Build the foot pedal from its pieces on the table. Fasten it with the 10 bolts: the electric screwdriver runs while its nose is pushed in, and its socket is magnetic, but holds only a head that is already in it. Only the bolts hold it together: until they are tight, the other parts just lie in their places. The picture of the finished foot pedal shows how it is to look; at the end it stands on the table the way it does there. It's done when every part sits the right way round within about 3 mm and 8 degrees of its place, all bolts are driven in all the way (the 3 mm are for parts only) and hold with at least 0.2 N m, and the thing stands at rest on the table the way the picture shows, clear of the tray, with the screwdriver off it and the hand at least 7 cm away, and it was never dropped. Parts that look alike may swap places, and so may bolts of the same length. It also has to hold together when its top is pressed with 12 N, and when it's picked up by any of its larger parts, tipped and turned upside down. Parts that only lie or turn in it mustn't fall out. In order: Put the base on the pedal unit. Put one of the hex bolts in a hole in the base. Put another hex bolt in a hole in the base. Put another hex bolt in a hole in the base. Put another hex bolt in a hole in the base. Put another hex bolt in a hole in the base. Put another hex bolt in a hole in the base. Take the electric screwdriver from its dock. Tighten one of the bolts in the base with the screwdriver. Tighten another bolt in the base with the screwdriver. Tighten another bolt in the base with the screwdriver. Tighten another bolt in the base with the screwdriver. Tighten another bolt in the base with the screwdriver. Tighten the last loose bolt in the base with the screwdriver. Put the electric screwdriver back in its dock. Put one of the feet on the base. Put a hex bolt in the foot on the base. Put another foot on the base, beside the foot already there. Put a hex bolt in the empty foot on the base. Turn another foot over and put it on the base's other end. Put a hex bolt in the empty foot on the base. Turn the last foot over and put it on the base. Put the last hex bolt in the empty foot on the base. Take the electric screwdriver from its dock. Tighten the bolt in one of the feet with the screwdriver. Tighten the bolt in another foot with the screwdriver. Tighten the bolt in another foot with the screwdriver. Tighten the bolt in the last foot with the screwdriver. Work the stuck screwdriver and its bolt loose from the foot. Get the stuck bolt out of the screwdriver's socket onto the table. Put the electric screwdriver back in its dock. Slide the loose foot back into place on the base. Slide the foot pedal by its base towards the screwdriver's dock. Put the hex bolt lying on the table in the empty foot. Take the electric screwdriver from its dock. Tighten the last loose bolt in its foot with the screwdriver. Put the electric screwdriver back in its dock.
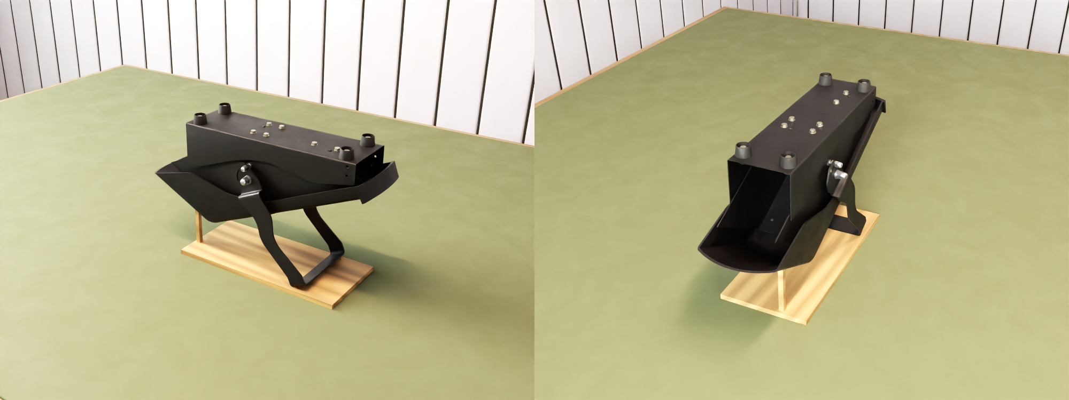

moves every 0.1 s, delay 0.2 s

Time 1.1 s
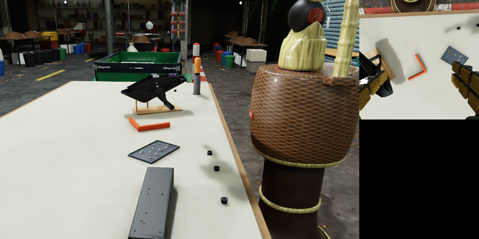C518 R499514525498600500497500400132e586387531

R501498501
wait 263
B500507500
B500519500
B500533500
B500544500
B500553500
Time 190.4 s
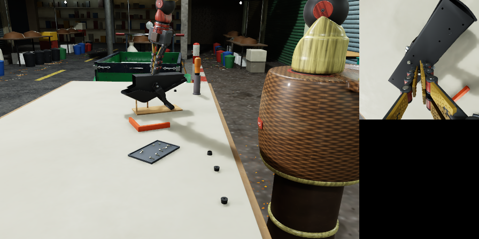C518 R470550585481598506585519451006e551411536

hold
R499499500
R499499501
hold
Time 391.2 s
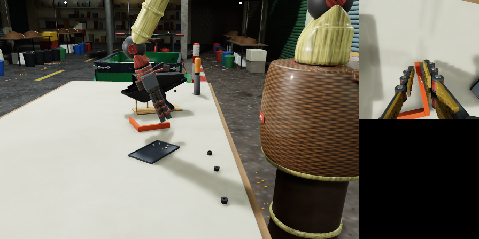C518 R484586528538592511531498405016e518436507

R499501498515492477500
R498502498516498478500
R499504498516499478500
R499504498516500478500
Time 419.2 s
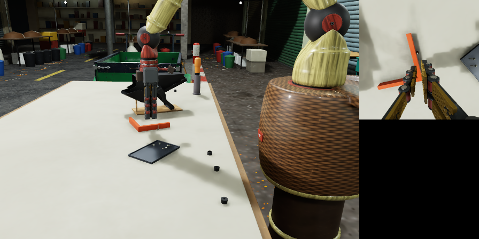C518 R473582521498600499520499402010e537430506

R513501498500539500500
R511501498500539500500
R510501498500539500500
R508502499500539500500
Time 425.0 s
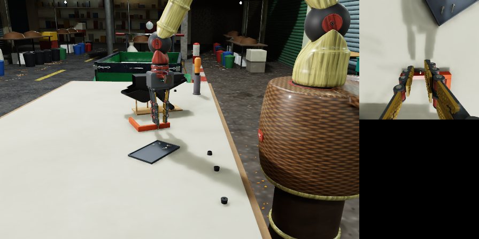C518 R484587518498600503410499457024e540429505

R502505500
R501504500
R501504500
R501504501
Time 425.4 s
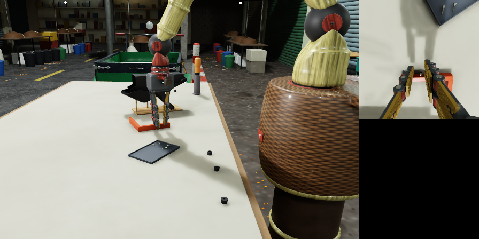C518 R484589517498600502409499458024e539430506

R501505501
R501505501
R501505500
R501505500
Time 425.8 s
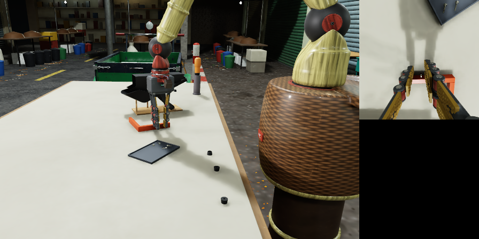C518 R484591518498600502409499458024e538432506

R501504500
R501503501
R502501501
R503500502
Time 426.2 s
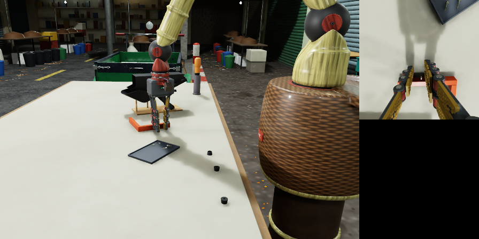C518 R484594518498600502409499458024e536434506

R505499502
R506499502
R506498502
R506498502
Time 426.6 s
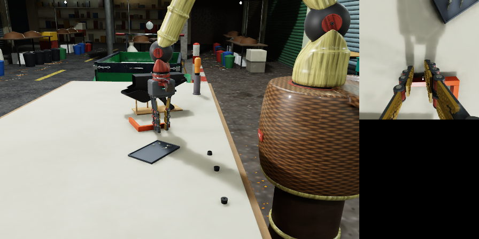C518 R485594518498600502409499458024e536434507

R506499503
R506499502
R506499502
R506498502
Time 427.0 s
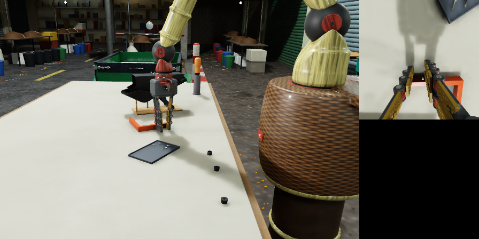C518 R487594519498600502409499458024e537433507

R506499502
R506498502
R506499502
R506498502
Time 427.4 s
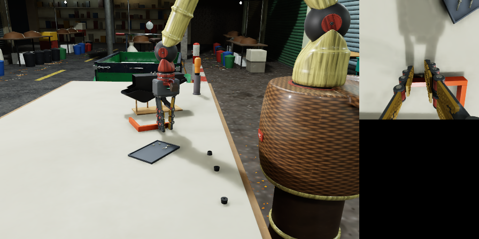C518 R489594520498600502409499458024e538433508

R506498502
R506498502
R506498503
R507499503
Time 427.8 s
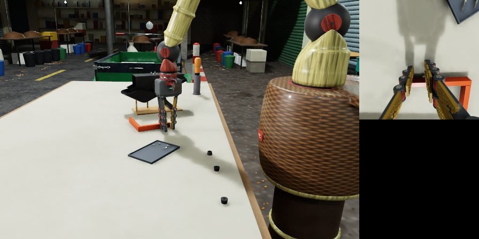C518 R491594521498600502409499458024e539432508

R506499503
R506500502
R506499502
R507499503
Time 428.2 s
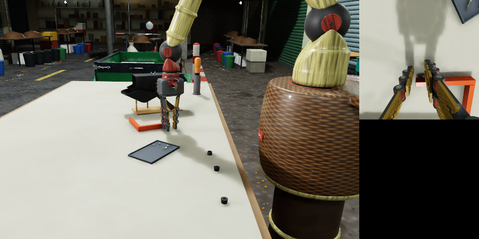C518 R493594522498600502409499458024e540431509

R507499503
R506499503
R506500502
R506500502
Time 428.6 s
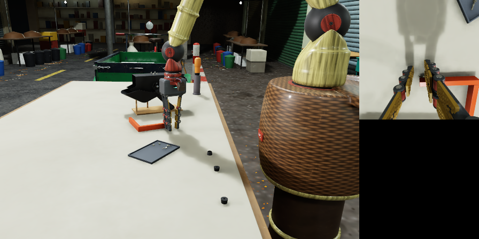C518 R496594523498600502409499458024e541431510

R505499503
R505498503
R505499503
R505499502
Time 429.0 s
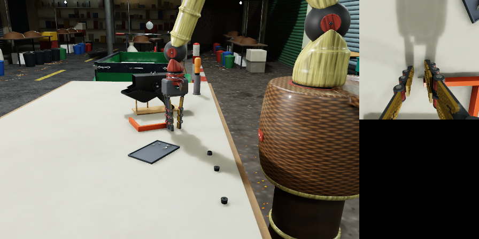C518 R498595524498600502409499458024e542431510

R506499502
R507498502
R507498502
R506498502
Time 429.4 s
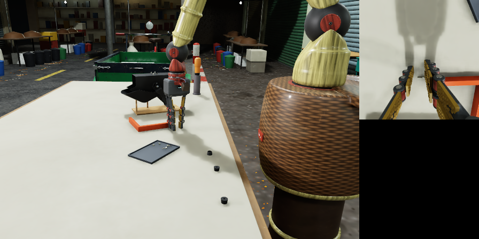C518 R499595525498600502409499458024e542430511

R506498502
R506498502
R506498502
R505498502
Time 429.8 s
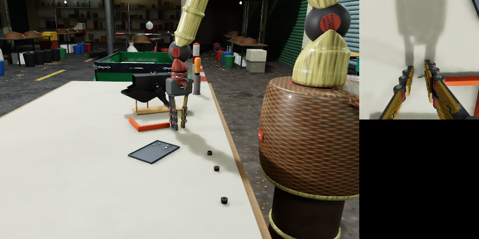C518 R502594526498600502409499458024e543430512

R505499502
R505499501
hold
hold
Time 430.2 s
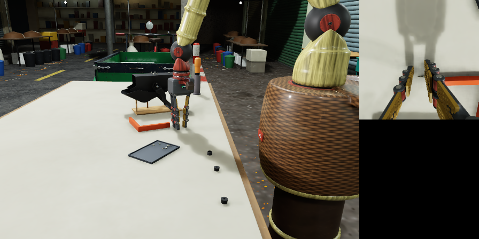C518 R503594526498600502409499458024e544429512

hold
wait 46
R500498500
R499498500
R498495499
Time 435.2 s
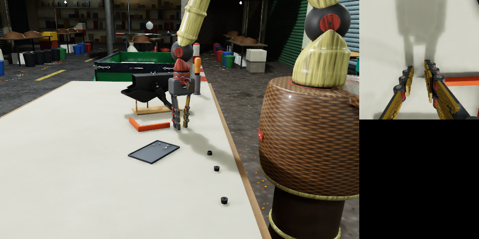C518 R504594526498600502409499458024e544429512

R499490499
R499486500500499500500
R500486500500498500488
R499487501500493500500
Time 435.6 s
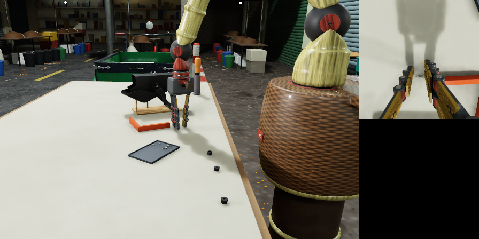C518 R503593526498600502409499458024e545428512

R497487502500486500500
R494489503500477500500
R492492503500470500500
R492495502500465500500
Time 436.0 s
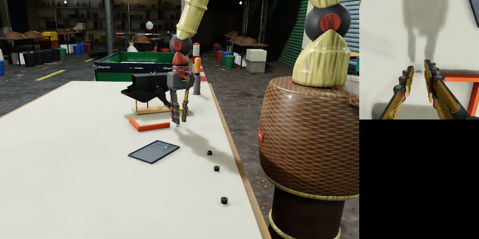C518 R502588527498600502414499449023e547425511

R493497502500463500500
R494498502500462500500
R493498502500461500500
R494498501500461500500
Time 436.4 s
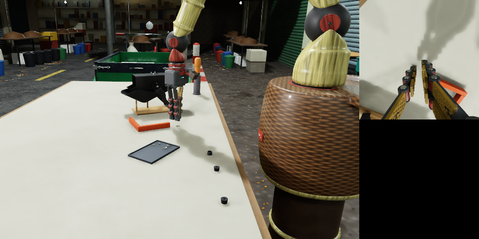C518 R498586529498600500445499416012e547425511

R495499500500462500500
R497499500500463500500
R498499501500465500500
R499498501500471500500
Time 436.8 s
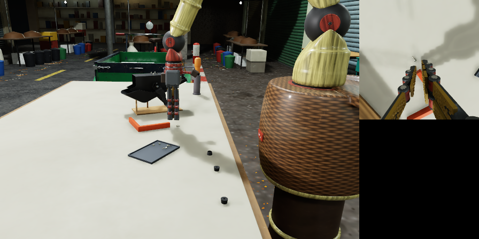C518 R495586530498600499495499400012e546426512

R500498501500478500500
R500498501500487501500
hold
R501499500500499500500
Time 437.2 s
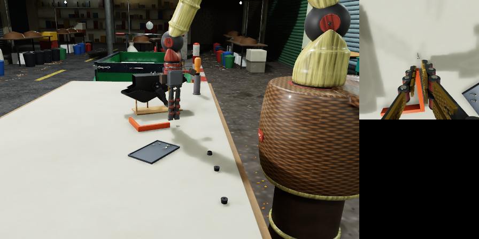C518 R493586530499600498536499407012e545426512

hold
hold
hold
hold
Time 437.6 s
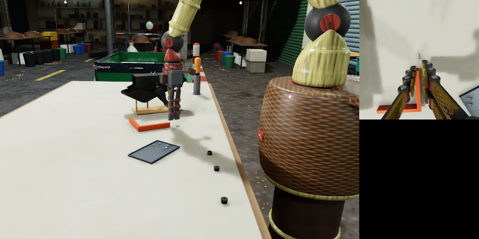C518 R493586530499600498541499409012e545426512

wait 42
R504502501500498500500
R512508504500495501500
R517513506500492501500
R516512506500493501500
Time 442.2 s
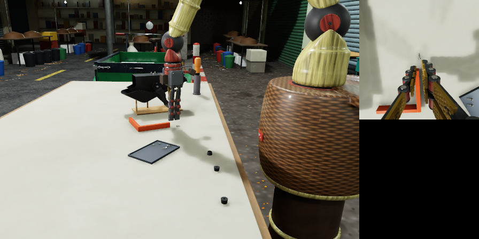C518 R494587531499600498542499409012e545426512

R511509504500495500500
R506507502
R502505500500499500500
R501504500
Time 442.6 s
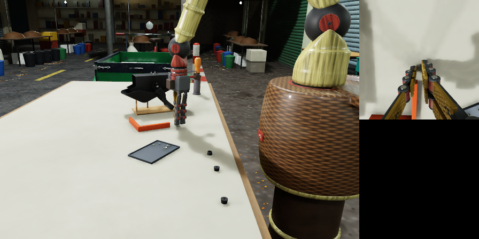C518 R499592533498600498549499413012e545428515

R501504500
R501503500
R501502499
hold
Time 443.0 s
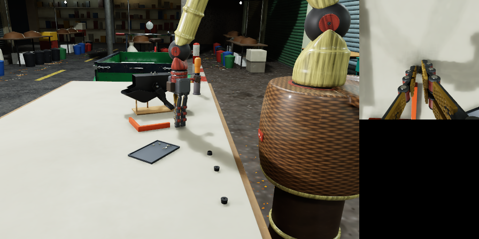C518 R499595533499600497550499413012e544430515

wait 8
R501499500500500500488
hold
hold
hold
hold
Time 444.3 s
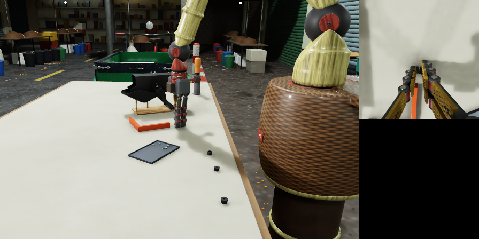C518 R499595533498600498550499413012e544431515

hold
hold
hold
hold
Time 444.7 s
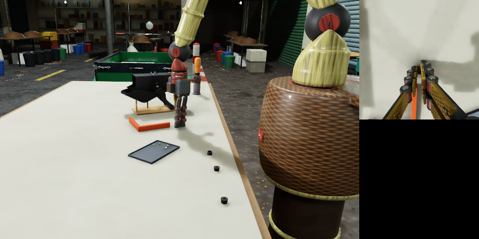C518 R499595533499600498550499413006e543431515

hold
R501498499
R501496499
R501493499
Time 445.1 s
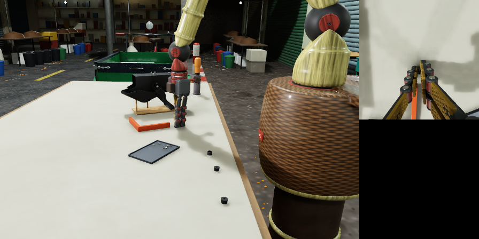C518 R499595533499600498550499413006e543431515

R501490500
R501487500
R501485500
R501485500
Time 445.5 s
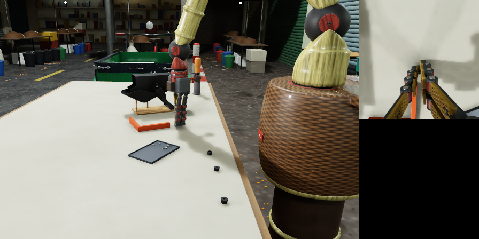C518 R499593533498600498550499413006e544429515

R501490500
hold
hold
hold
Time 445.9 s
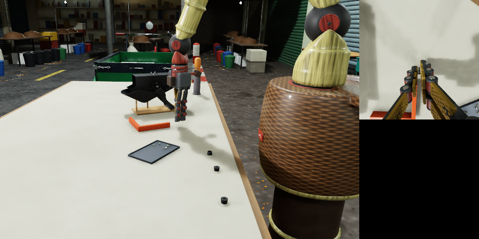C518 R499588533498600498550499413006e547426514

hold
hold
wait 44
R497496499
R492491497500499500500
